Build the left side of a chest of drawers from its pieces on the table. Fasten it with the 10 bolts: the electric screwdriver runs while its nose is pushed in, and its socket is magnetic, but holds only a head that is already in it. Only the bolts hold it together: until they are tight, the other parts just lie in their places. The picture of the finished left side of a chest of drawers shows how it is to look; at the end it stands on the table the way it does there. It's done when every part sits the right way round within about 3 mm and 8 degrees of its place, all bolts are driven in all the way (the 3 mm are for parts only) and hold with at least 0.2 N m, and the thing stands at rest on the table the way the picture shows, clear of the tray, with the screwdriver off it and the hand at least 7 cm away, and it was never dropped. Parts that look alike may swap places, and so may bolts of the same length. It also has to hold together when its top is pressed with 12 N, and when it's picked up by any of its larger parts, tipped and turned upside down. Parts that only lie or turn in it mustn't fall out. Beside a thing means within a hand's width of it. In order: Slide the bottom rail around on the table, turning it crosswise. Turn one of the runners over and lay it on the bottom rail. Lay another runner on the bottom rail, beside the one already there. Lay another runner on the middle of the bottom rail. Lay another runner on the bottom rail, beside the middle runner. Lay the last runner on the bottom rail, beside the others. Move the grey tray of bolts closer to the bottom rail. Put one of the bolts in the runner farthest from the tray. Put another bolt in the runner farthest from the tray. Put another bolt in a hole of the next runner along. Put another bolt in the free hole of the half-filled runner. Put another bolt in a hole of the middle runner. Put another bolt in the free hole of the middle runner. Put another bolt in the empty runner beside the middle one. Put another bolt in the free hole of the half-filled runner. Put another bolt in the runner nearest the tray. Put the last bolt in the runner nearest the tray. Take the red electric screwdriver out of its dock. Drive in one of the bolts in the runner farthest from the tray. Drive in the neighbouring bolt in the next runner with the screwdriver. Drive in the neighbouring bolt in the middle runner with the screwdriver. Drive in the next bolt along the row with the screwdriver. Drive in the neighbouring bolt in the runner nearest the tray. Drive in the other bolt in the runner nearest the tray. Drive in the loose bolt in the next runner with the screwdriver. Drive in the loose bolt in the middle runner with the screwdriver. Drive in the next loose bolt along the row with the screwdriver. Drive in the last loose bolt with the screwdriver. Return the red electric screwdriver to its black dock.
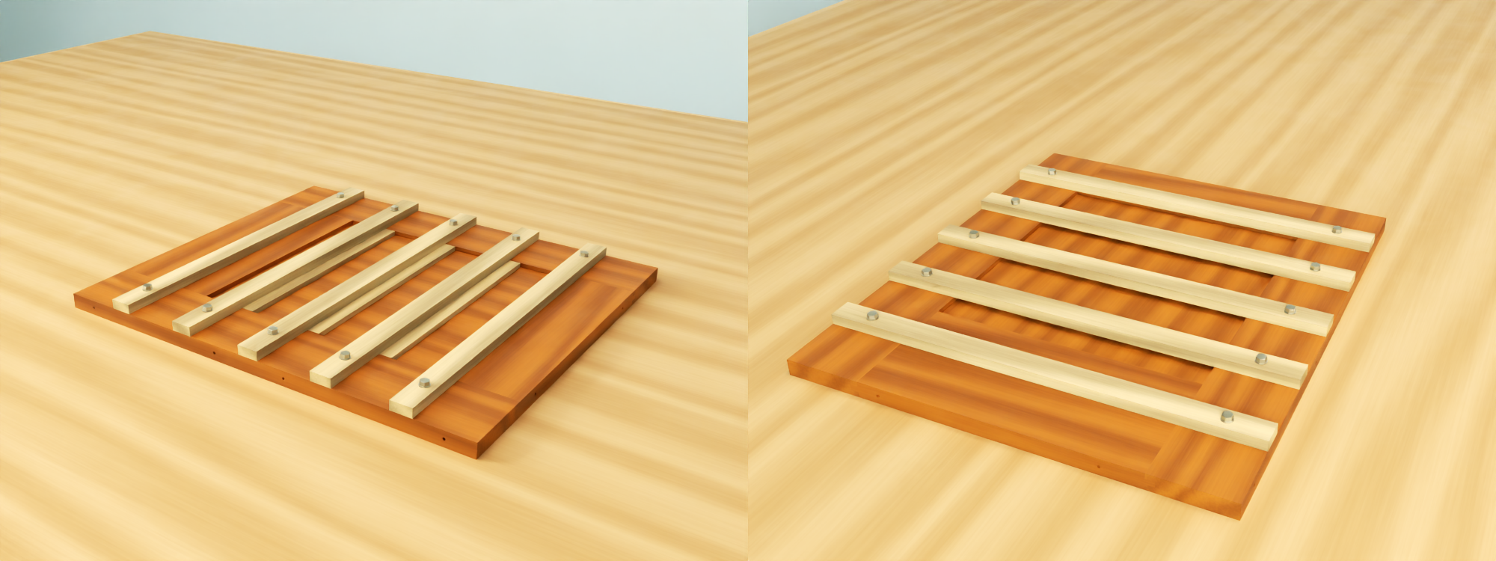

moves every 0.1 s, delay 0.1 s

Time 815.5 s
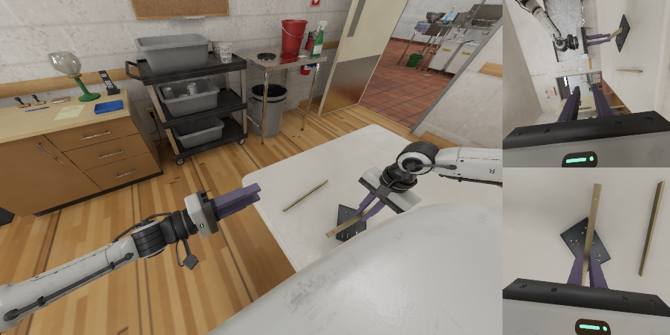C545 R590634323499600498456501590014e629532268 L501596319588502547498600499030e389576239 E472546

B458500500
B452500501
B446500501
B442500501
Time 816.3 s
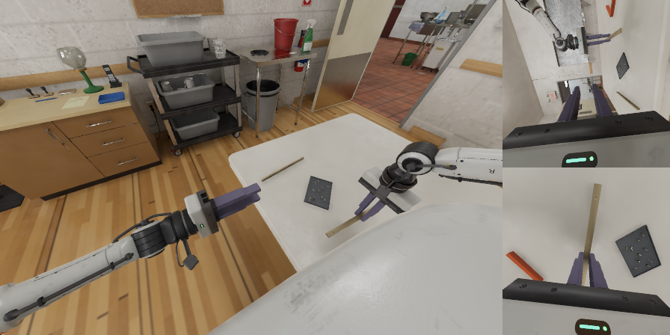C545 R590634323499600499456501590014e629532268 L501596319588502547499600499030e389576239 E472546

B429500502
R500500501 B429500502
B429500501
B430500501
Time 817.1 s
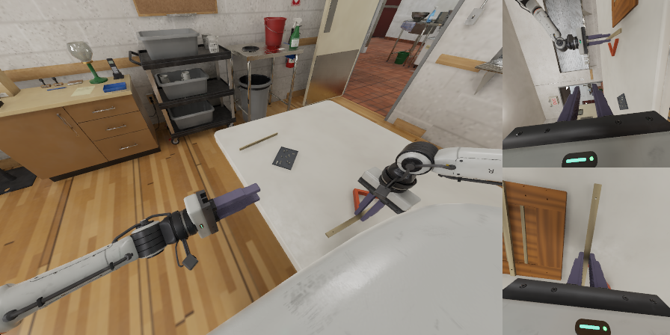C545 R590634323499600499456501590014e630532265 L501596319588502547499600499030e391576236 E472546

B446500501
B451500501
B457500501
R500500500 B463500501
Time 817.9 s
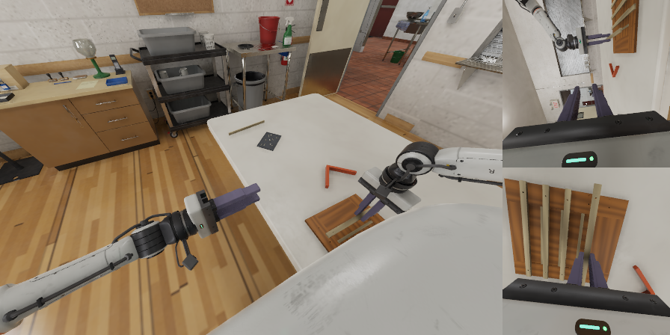C545 R590634323499600499456501590014e629532268 L501596319588502547498600499030e389576239 E472546

hold
hold
hold
hold
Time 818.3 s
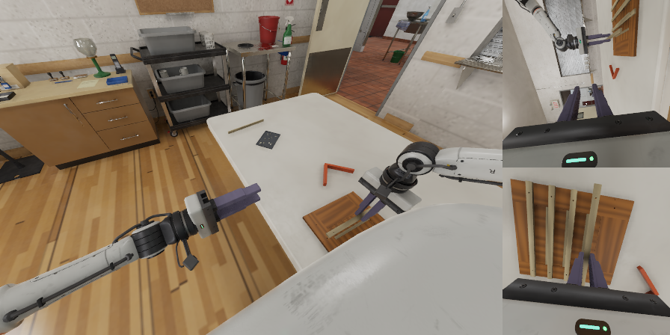C545 R590634323499600499456501590014e629532268 L501596319588502547499600499030e389576239 E472546

L500500500
hold
hold
hold
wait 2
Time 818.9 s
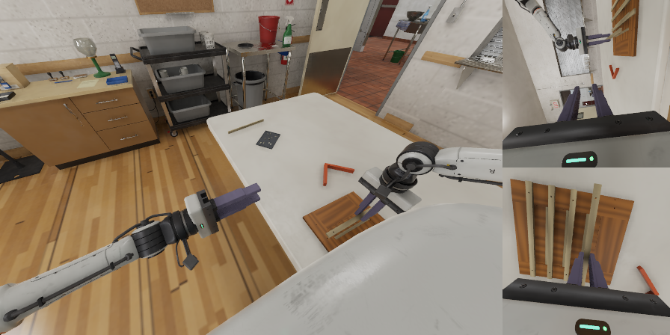C545 R590634323499600499456501590014e629532268 L501596319588502547498600499030e389576239 E472546

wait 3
R500502500
R500506500
R500512500
R499519500
R499521501
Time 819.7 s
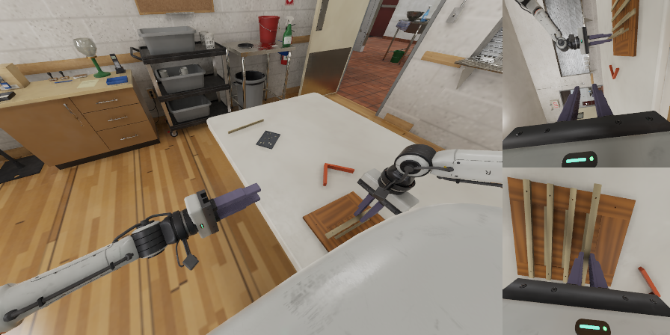C545 R590638323499600498456501590014e628533271 L501596319588502547498600499030e389576239 E472546

R500516501
R500509500500501500500
hold
hold
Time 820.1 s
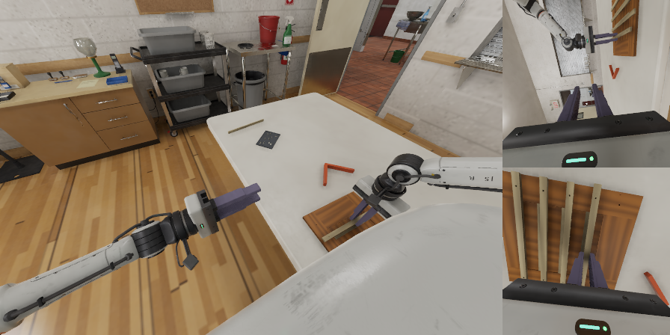C545 R590644323499600498457501590014e628534274 L501596319588502547498600499030e389576239 E472546

R500500500
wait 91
R500502500
R500503500
R500504500
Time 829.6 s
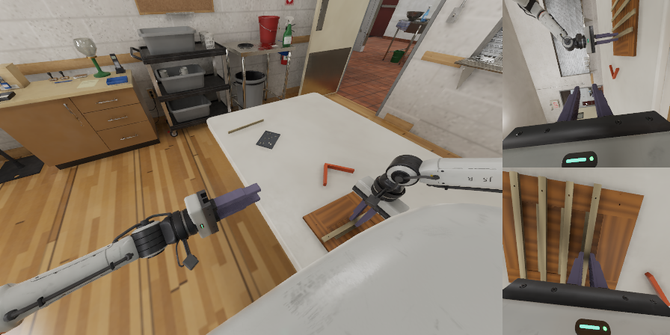C545 R590645323499600498457501590014e628534274 L501596319588502547498600499030e389576239 E472546

R500503500
R500503500
R500503500
R500503499
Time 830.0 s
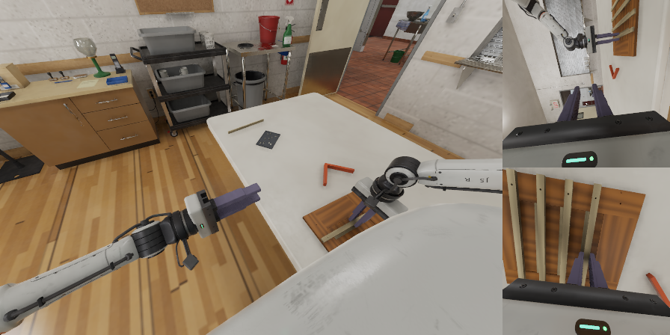C545 R590646323499600498457501590014e627534275 L501596319588502547498600499030e389576239 E472546

R500502499
R500502499
R500503500
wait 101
R500503499500500500515
R500503499500500500513
hold
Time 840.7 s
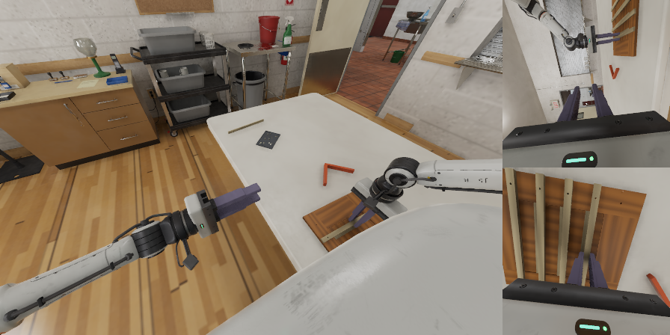C545 R590647323499600499457501590014e627534276 L501596319588502547499600499030e389576239 E472546

hold
hold
hold
R500500500
R500497500
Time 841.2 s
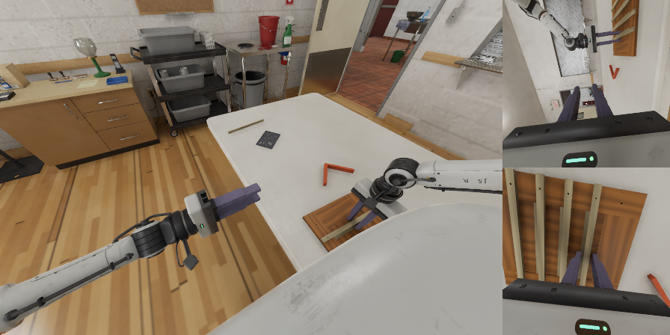C545 R590647323499600498457501590026e627534276 L501596319588502547498600499030e389576239 E472546

R499492501500500500510
R497485504
R494481509500499500500
R488483517500498500500
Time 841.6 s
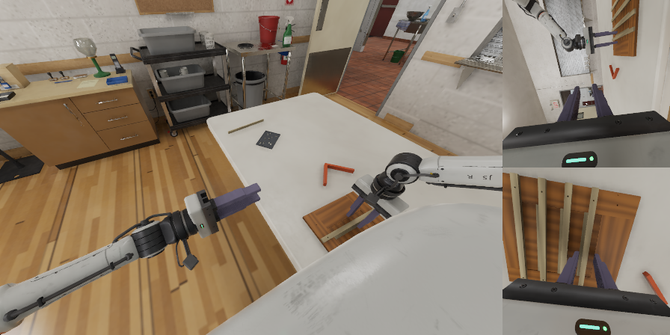C545 R589641325499600499456501590037e628534274 L501596319588502547498600499030e389576239 E472546

R482485525500498500500
R477487532500497500500
R474488536500496500500
R473489538500497500500
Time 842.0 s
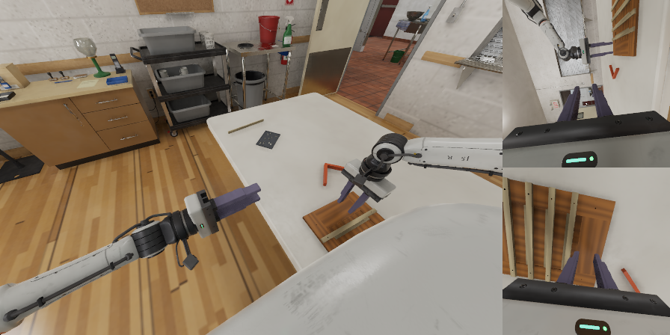C545 R579635338499600498452501588037e624538285 L501596319588502547498600499030e389576239 E472546

R473489539500497500500
R472488538500496500500
R473488538501496500500
R474489537501497500500
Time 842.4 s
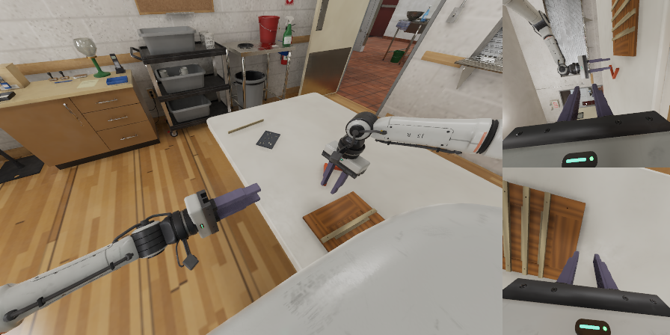C545 R567630355499600498448501585037e616543300 L501596319588502547498600499030e389576239 E472546

R474489536500497500500e475505531
R474489535500497500500
R477491531501497500500
R483494523
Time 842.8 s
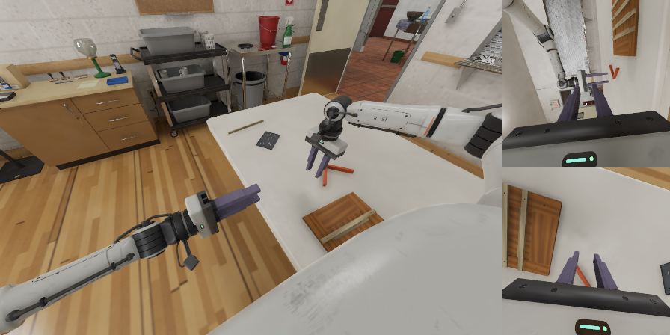C545 R557627368499600498444502583037e608546310 L501597319588502547498600499030e389576239 E472546

R490495515501499500500
R496497507
hold
hold
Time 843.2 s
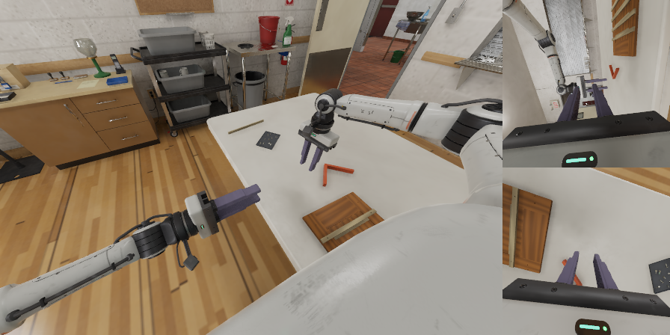C545 R553625373499600498443501582037e602547316 L501597319588502547498600499030e389576239 E472546

hold
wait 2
B503500500
B510500500
B520500499
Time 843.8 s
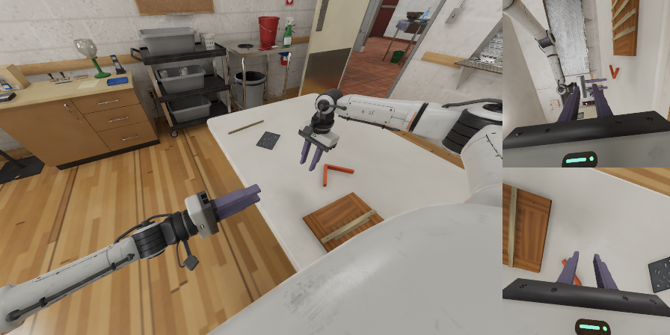C545 R553625374499600499443501582037e602547315 L501597319588502547498600499030e389576239 E472546

R500501501 B529500499
L500501501 B537500499
R500501500 B545500499
B552500499
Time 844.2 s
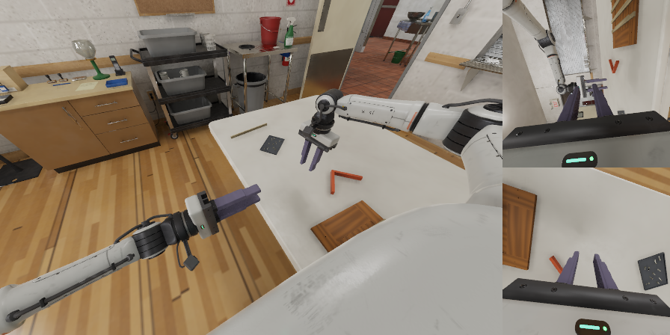C545 R554625373499600499443501582037e603547313 L501597319588502547498600499030e390576237 E472546

B557500499
R501500500 L500500501 B562500498
B566500498
B568500498
